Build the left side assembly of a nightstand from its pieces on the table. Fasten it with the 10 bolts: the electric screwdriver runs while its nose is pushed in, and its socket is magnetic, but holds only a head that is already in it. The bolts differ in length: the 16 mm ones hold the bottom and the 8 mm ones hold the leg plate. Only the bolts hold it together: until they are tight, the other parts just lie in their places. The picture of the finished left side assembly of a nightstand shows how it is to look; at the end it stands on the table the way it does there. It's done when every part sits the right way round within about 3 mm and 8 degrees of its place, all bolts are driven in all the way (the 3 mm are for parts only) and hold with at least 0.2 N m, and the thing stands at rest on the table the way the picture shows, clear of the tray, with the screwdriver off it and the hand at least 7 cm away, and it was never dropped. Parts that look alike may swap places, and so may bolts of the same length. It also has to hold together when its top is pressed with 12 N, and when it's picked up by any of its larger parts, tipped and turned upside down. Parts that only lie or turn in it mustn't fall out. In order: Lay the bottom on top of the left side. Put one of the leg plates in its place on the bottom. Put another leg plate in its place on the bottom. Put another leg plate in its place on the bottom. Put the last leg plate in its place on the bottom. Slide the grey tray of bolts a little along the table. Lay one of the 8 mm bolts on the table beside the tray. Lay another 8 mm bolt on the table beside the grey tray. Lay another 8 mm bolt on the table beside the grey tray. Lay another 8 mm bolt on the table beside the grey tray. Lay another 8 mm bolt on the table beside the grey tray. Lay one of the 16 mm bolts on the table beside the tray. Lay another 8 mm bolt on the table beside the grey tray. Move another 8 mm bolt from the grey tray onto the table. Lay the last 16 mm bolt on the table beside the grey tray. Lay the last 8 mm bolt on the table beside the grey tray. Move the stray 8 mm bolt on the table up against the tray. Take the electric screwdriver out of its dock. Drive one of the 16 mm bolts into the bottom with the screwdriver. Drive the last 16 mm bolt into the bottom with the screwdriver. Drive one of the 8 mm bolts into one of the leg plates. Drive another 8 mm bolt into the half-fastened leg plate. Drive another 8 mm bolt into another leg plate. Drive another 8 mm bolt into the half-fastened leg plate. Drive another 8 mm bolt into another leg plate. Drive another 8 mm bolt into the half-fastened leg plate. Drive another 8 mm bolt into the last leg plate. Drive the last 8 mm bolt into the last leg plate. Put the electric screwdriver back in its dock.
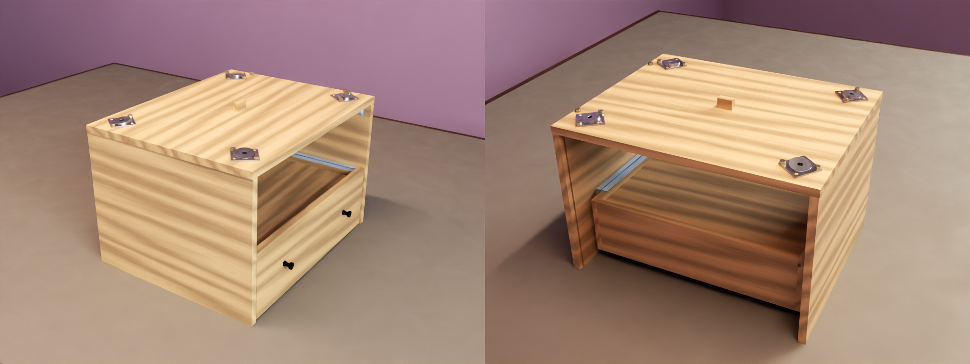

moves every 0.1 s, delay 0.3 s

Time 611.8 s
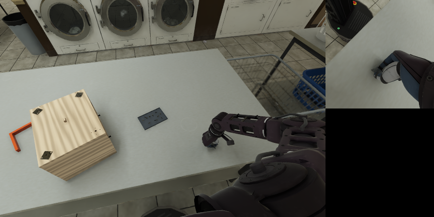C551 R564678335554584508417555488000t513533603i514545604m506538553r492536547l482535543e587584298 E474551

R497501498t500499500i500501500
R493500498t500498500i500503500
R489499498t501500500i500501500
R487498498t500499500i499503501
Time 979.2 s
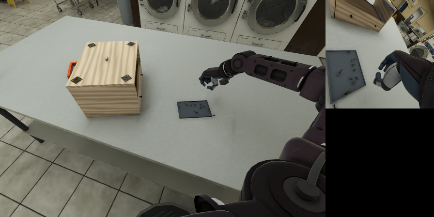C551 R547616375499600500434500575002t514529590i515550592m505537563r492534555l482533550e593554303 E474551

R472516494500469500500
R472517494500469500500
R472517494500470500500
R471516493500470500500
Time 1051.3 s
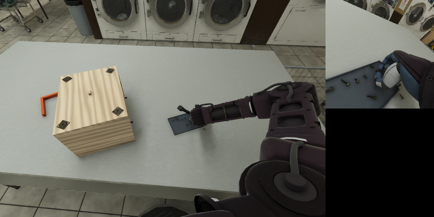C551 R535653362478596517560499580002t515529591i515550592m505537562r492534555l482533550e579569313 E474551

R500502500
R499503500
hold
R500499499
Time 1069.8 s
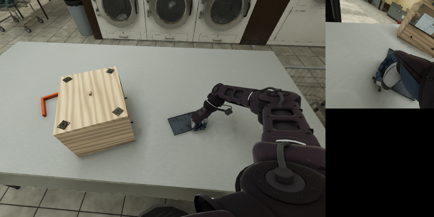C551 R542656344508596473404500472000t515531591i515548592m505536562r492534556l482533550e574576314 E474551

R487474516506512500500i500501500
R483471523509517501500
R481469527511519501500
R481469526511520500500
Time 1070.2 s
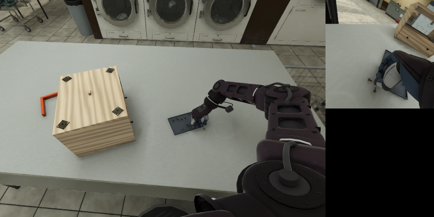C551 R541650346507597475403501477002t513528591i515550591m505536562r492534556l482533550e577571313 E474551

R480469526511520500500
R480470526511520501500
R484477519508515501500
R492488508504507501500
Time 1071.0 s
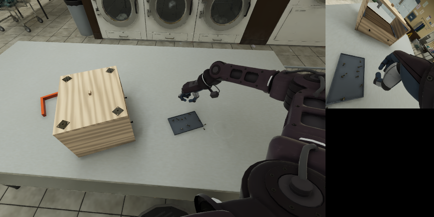C551 R527629366500600499403500524002t515529591i515550592m505536562r492534556l482533550e584561311 E474551

hold
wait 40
R499510498500495499500t500499500i500501500
R498527496500484499500e485513509
R497540494500476499500
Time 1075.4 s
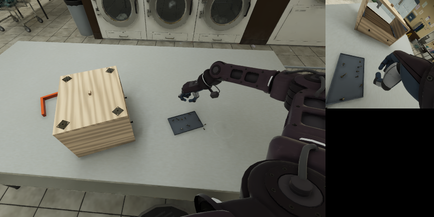C551 R527629366499600499403499524002t515529591i515550592m505536562r492534556l482533550e584561311 E474551

R497544494501473500500t500499500
R497539493501478500500
R498529494500488500500
R499517496500495499500
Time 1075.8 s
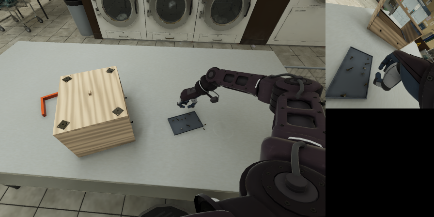C551 R526641364500600499400500499003t514528591i515551592m505536562r492534556l482533550e578566314 E474551

hold
R499501499
hold
hold
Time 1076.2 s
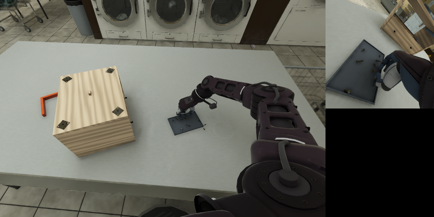C551 R526652362500600499402500483004t514527591i515551592m505536562r492534556l482533550e570575317 E474551

R500499499
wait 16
R500500496
R501501493
R502503493
R501504496
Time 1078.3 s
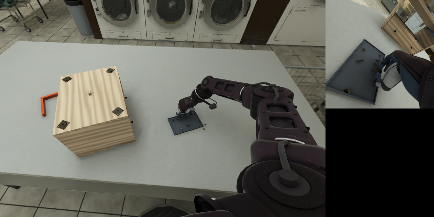C551 R526652362501600499402501483004t514527591i515551592m505536562r492534556l482533550e570575317 E474551

R503503499
R504501500
R505500500
R506499500
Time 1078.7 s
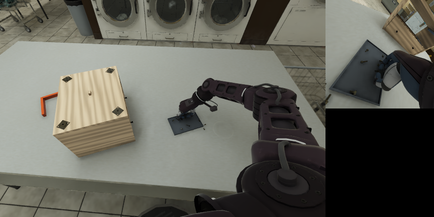C551 R527654360501600500402501483004t514527591i515551592m505536562r492534556l482533550e571575316 E474551

R506499500
R506499501
R504497501
R500493502i500499500
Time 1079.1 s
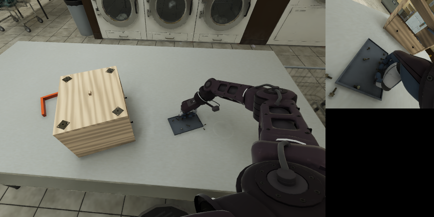C551 R529654361501600499402501483004t514527591i515551592m505536562r492534556l482533550e572576315 E474551

R496492505t500501500
R494493508e492497506
R494495506
hold
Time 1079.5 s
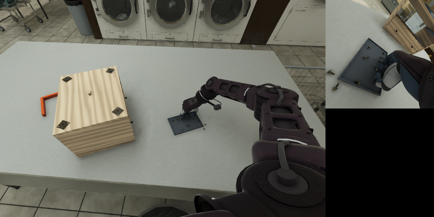C551 R530652362501600500402501483004t514527591i515551592m505536562r492534556l482533550e572575315 E474551

R499499500
hold
hold
hold
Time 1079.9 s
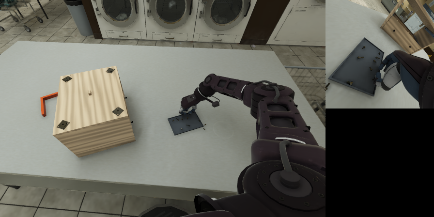C551 R529651364501600499402501483002t514528591i515550592m505536562r492534556l482533550e570574317 E474551

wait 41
R500499498500506501500
R501499496500517501500
R502499495500524500500
R502499495500526500500
R501499496501526500500
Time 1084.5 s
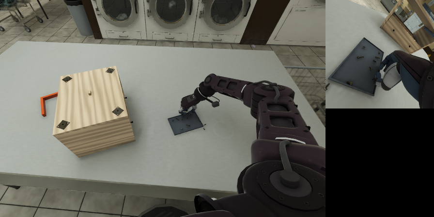C551 R529651364500600499401500486002t514528591i515550592m505536562r492534556l482533550e571574317 E474551

R501500496500526500500e515487493
R500502496500521500500
R499504496500514501500
R499505496500507501500
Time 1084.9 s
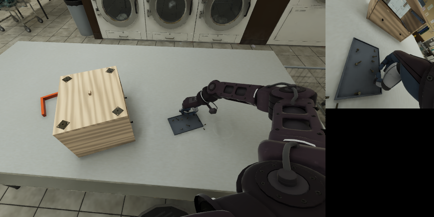C551 R530651363500600500402500522002t514528591i515550592m505536562r492534556l482533550e580571312 E474551

hold
hold
hold
hold
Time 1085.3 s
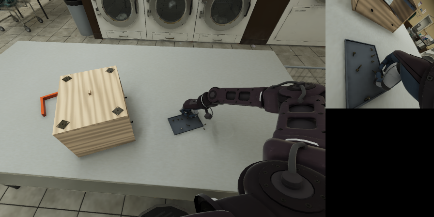C551 R530652362499600499410500543002t514528591i515550592m505536562r492534556l482533550e582568311 E474551

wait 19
R499500498
R498500496500499499500
R498500495
R498500496
R498501497
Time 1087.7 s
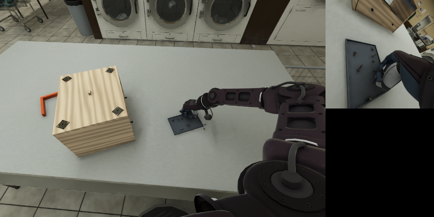C551 R529652361499600499410500543002t514528591i515550592m505536562r492534556l482533550e582568311 E474551

R499502498
R499502498
R500502499
R500502499
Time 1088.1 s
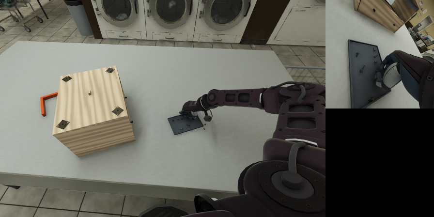C551 R529653360500600499409500542002t514528591i515550592m505536562r492534556l482533550e582568311 E474551

R499502499
R499502499
R499499499
hold
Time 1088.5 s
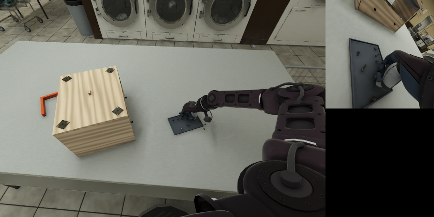C551 R529654360500600499409500542002t514528591i515550592m505536562r492534556l482533550e582568311 E474551

hold
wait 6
R499500499501499500500
Rt500504500i500495500
hold
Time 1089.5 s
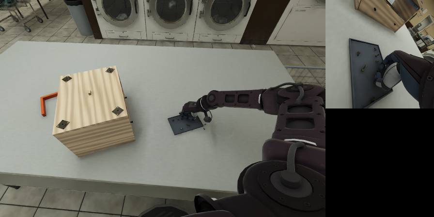C551 R529654360500600499409500542002t514528591i515550592m505536562r492534556l482533550e582569311 E474551

Rt500504500i501495500
Rt500504500i501495500
hold
Rt500499500i499500500
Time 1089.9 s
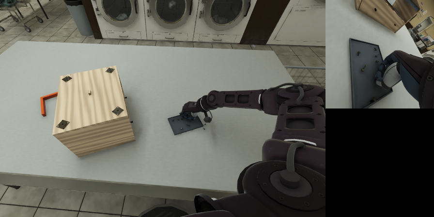C551 R529654360500600500409500542000t514531591i516546592m505536562r492534556l482533550e582569311 E474551

R500501499t500502498i500498498m500500499r500500499l500500499
Rt501503497i501497497m500500497r500500497l500500498
R499500499
Rm500500497r500500498l500500498
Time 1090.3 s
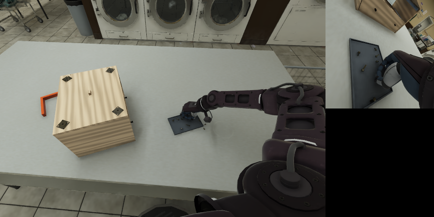C551 R529654360500600500409500542000t514533591i516544592m505536562r492534556l482533550e582569311 E474551

Rt500503499i500497499m500500497r500500498l500500498
Rr500500498
Rm500500498r500500498l500500498
Rm500500498r500501498l500501498e505517489
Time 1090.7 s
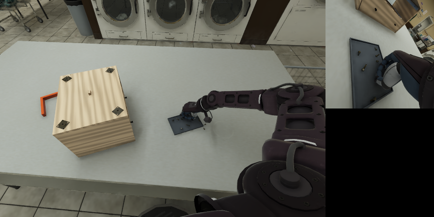C551 R529654360500600500409500542000t515533590i517544591m505537559r492534553l482533548e582569311 E474551

hold
R501498499
R499495500
R499493500
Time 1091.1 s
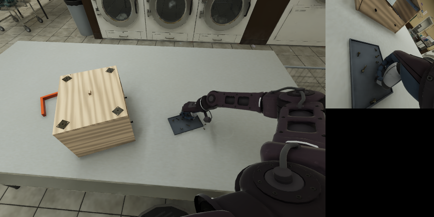C551 R529654359500600500409500542000t515533590i516544591m506537556r492534550l482534545e583571309 E474551

R500492501
R501492503
R502492505
R502494504
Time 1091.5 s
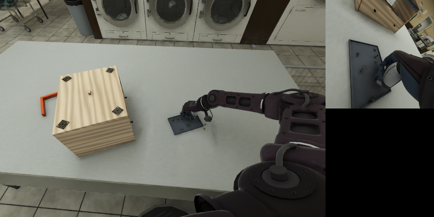C551 R529652360500600500409500542000t515533590i516544592m506537556r492535550l482534545e584572308 E474551

hold
Ri501496498
hold
hold
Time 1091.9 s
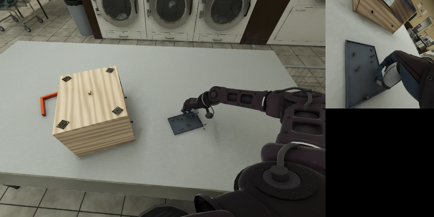C551 R530650361500600500409500542000t515533590i516544592m506537556r492535550l482534545e584571308 E474551

hold
hold
hold
hold
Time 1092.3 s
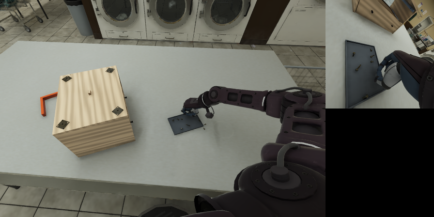C551 R530650362500600500409500542000t515533590i517543592m506537556r492535550l482534545e584571308 E474551

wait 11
Rt501503499
hold
hold
hold
hold
hold
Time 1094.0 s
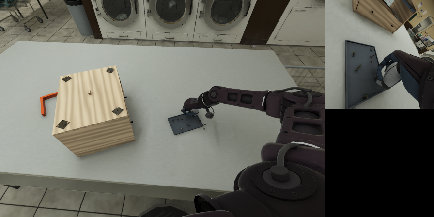C551 R530650362500600500409500542000t515533590i517543592m506537556r492535550l482534545e584571308 E474551

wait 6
R500500499500502500500
R503500498500505500500i500496497
R505500497500508500500
R506499496500509500500
R505499496500509500500
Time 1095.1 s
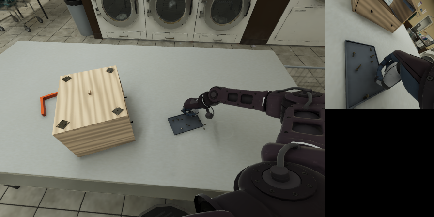C551 R530650361500600500410500543000t515533590i517543592m506537556r492535550l482534545e584571308 E474551

R505500497500509500500
R505499497500509500500
R506499496500509500500
R506499496500509500500
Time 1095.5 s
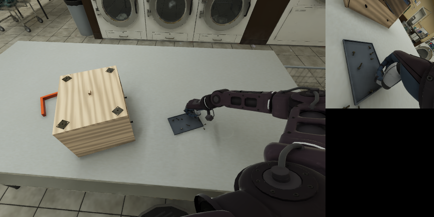C551 R533650360500600500416500555000t515533591i516543592m506537556r492535550l482534545e587569306 E474551

R506500496500509499500
R505500497500509500500
R505499497500509500500
R505499496500509500500
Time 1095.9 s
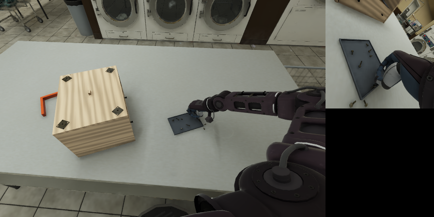C551 R536650359500600500424500565000t515533591i516543592m506537556r492535550l482534545e589567305 E474551

R506500496500510500500
R506500497500510500500
R506500497500509500500t500503499
R505500497500509500500
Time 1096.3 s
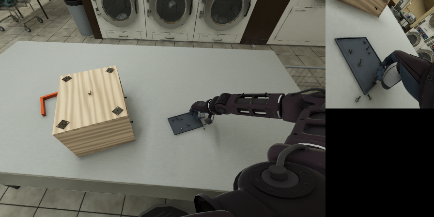C551 R538650358500600500434500575000t515533591i516543592m506537556r492535550l482534545e591566303 E474551

R505499497500509500500
R506499496500509500500
R506499496500509500500
R506499497500509500500
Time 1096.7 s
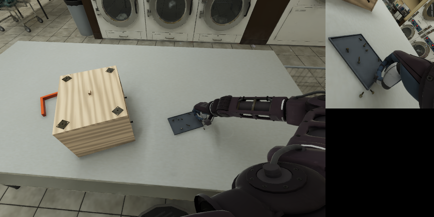C551 R541650357500600500444500583000t515533591i516543592m506537556r492535550l482534545e592566301 E474551

R505500497500509500500
R506500497500510500500
R506500497500509500500
R505501497500508500500
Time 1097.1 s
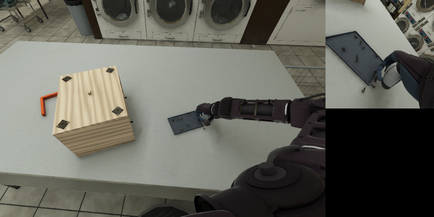C551 R544650356499600500456500590000t515533591i516543592m506537556r492535550l482534545e594566299 E474551

R504503498500506499500
R502506498500504499500
R500508499
R499508500
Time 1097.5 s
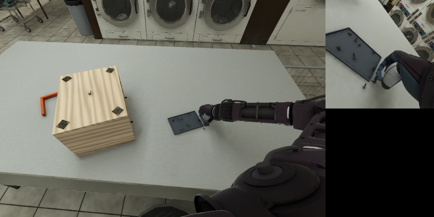C551 R546650356499600500468500595000t515533591i516543592m506537556r492535550l482534545e595565298 E474551

R499508500
R499506499
hold
hold
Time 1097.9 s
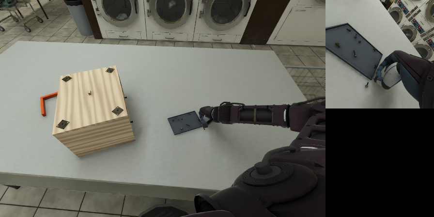C551 R547653355500600500470500595000t515533591i516543592m506537556r492535550l482534545e594567298 E474551

hold
hold
hold
Rt500502499
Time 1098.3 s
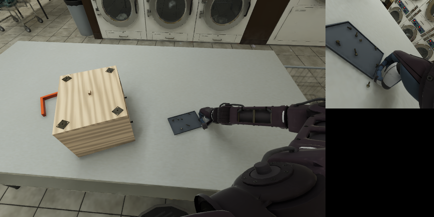C551 R547654355500600500470500595000t515533591i516543592m506537556r492535550l482534545e594569298 E474551

Rt500501500i500498499
Rt500499500i500501500
Rt500497500i500503500
hold
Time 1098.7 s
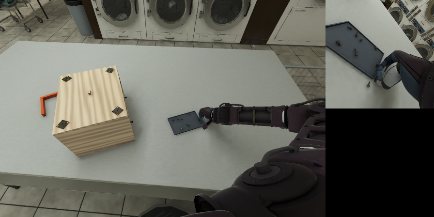C551 R547654355500600500470500595000t515533591i516543592m506537556r492535550l482534545e594569298 E474551

Rt500497500
hold
Ri499501500
hold
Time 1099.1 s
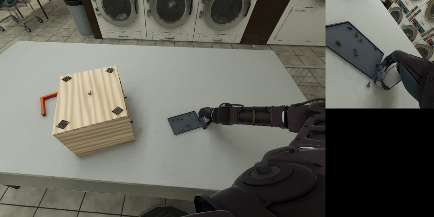C551 R547654355500600500470500595000t514530591i516546592m506537556r492535550l482534545e594569298 E474551

Rt501499500
Ri500501500
hold
hold
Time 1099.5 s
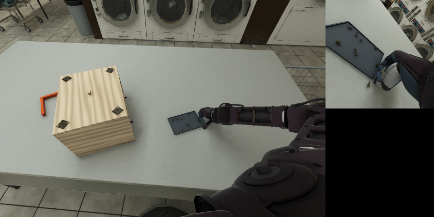C551 R547654355500600500470500595000t514529590i515546592m506537556r492535550l482534545e594569298 E474551

hold
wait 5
Rt500500501
Ri499500501
R500499500
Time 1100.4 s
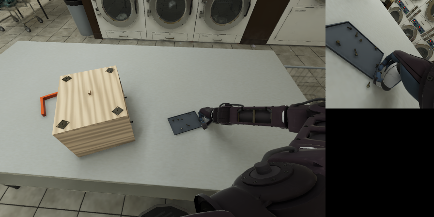C551 R547655355500600500470500595001t515529590i516547592m506537556r492535550l482534545e594569298 E474551

R500495500i500499500
R497491499t501498500i500501499
R490490500500501500500t500500499i499503499m500500502r500500501l500500501
R480491500500503500500i500504500m500499503r500500502l500499502e495501506
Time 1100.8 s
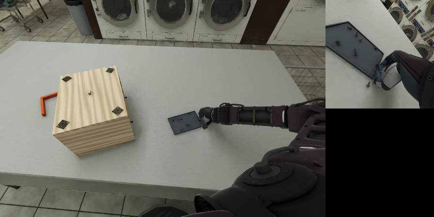C551 R547654355500600500470500595001t515529591i515547593m506537556r492535550l482534545e594568298 E474551

R468493501500504500500m500499503l500499503
R458496501500505500500t500499500m500499503r500500502
R455497503500506500500m500501504l501499502
R455497504500506500500r500500502l501499502
